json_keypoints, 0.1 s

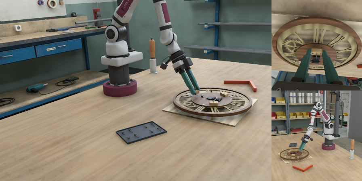R 387 62 59, 50 5 -86, -8 100 1, 31. Camera 939 -892 428, -65 69 -31, 74 67 -6
{"arm": {"points": [326.8, 56.1, 162.8, 389.2, 36.8, 59.1, 385.0, 87.1, 59.5]}}

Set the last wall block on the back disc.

{"arm": {"points": [325.7, 56.9, 155.5, 387.1, 53.8, 52.0, 385.6, 74.1, 52.5]}}
